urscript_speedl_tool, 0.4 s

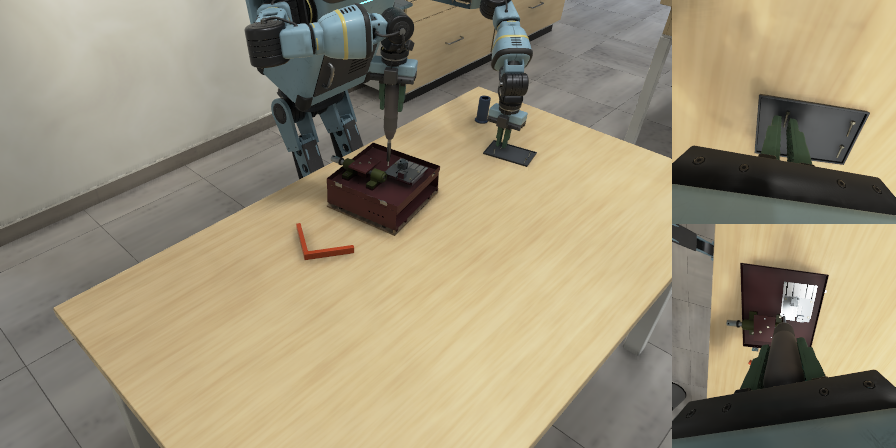R 143 700 1380, 0 100 0, 96 0 -27, 36. L 544 986 1672, -1 100 1, 80 1 -60, 10. Base. Camera 1768, 0 62 78, 100 0 0

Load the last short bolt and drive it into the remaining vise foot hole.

speedl(in_tool([0.001, 0.001, 0.032, 0.00, 0.00, 0.00]), a=5) # right
rq_move(255) # right
speedl(in_tool([0.000, 0.002, 0.014, 0.00, 0.00, 0.00]), a=5) # left
rq_move(232) # left
set_base([0.000, 0.000, 0.000])
